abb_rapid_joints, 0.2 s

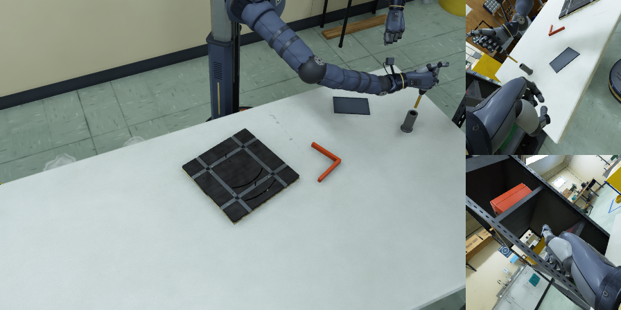R joints 69 28 -98 63 100 39 67, 754 -74 300, 44 89 13, 87 -45 20, 0, tips 54 100 78, 22 35 62, 6 31 59, -11 27 54, -27 39 71. L joints 42 36 -35 86 -102 81 130, 556 186 157, 0 0 -100, -23 97 0, 1, tips 18 -35 106, 18 -59 108, 6 -44 74, -10 -40 66, -21 -39 59. Torso joints 738. Base. Camera 547 -1583 1369, -23 60 -77, 93 37 0
T_ROB_R: MoveAbsJ [69.2,27.7,-98.2,63.4,99.8,39.2,67.4], vmax, fine, tool0;
T_ROB_R: g_MoveTo 0.0;
T_ROB_R: Set_thumb [54.1,99.8,77.6];
T_ROB_R: Set_index [22.3,35.0,61.7];
T_ROB_R: Set_middle [5.6,30.5,59.1];
T_ROB_R: Set_ring [-11.4,26.6,53.5];
T_ROB_R: Set_little [-27.4,39.1,71.4];
T_ROB_L: MoveAbsJ [42.3,35.8,-35.1,85.5,-101.6,80.8,130.2], vmax, fine, tool0;
T_ROB_L: g_MoveTo 1.1;
T_ROB_L: Set_thumb [17.5,-35.3,106.2];
T_ROB_L: Set_index [18.3,-59.0,108.0];
T_ROB_L: Set_middle [6.2,-43.8,73.9];
T_ROB_L: Set_ring [-9.8,-40.0,65.8];
T_ROB_L: Set_little [-21.1,-38.7,59.4];
Set_torso [737.9];
Set_base [0.0,0.0,0.0];

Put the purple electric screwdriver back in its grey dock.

T_ROB_R: MoveAbsJ [67.9,25.9,-100.1,59.7,97.9,41.3,70.2], vmax, fine, tool0;
T_ROB_R: Set_thumb [54.2,99.8,77.5];
T_ROB_R: Set_index [22.1,36.0,61.2];
T_ROB_R: Set_middle [5.3,32.4,58.6];
T_ROB_R: Set_ring [-10.9,27.8,51.3];
T_ROB_R: Set_little [-27.7,39.9,68.7];
T_ROB_L: MoveAbsJ [42.2,35.8,-35.1,85.5,-101.6,80.7,130.1], vmax, fine, tool0;
T_ROB_L: g_MoveTo 0.7;
T_ROB_L: Set_thumb [17.6,-35.5,106.3];
T_ROB_L: Set_index [18.3,-58.8,108.1];
T_ROB_L: Set_middle [6.1,-43.9,74.0];
T_ROB_L: Set_ring [-9.9,-39.9,65.1];
T_ROB_L: Set_little [-21.1,-38.7,59.7];
Set_torso [738.7];
